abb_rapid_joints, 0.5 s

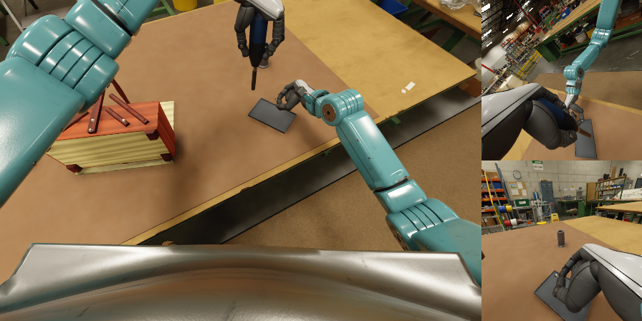R joints 30 20 -28 91 29 -48 58, 588 -100 863, 17 67 -72, 97 -26 -2, 0, tips 18 40 105, 19 53 107, 7 45 63. L joints 83 3 -51 58 82 -87 -43, 549 -30 1059, -2 0 -100, 2 100 0, 27, tips 15 -19 124, 23 -61 125, 6 -61 125. Torso joints 317. Base. Camera 129 1 1353, 46 1 -89, 2 -100 0
T_ROB_R: MoveAbsJ [29.7,19.5,-27.7,91.0,28.6,-48.4,57.6], vmax, fine, tool0;
T_ROB_R: g_MoveTo 0.0;
T_ROB_R: Set_thumb [17.9,40.5,105.0];
T_ROB_R: Set_index [19.0,53.3,106.7];
T_ROB_R: Set_middle [6.8,44.8,62.8];
T_ROB_L: MoveAbsJ [82.8,3.1,-50.6,58.2,82.1,-87.3,-42.7], vmax, fine, tool0;
T_ROB_L: g_MoveTo 27.4;
T_ROB_L: Set_thumb [15.3,-18.6,123.9];
T_ROB_L: Set_index [23.5,-61.0,124.9];
T_ROB_L: Set_middle [5.9,-61.0,125.1];
Set_torso [316.8];
Set_base [0.0,0.0,0.0];

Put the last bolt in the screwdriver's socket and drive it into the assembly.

T_ROB_R: MoveAbsJ [30.5,24.1,-32.6,84.1,68.2,-30.8,34.6], vmax, fine, tool0;
T_ROB_R: Set_thumb [18.7,44.8,102.7];
T_ROB_R: Set_index [19.5,48.5,104.1];
T_ROB_R: Set_middle [6.8,44.5,63.4];
T_ROB_L: MoveAbsJ [83.0,3.1,-50.6,58.4,82.1,-87.4,-42.5], vmax, fine, tool0;
T_ROB_L: g_MoveTo 12.2;
T_ROB_L: Set_thumb [15.7,-31.7,121.9];
T_ROB_L: Set_index [21.8,-52.0,121.7];
T_ROB_L: Set_middle [5.6,-52.3,121.2];
Set_base [0.0,-0.2,0.0];
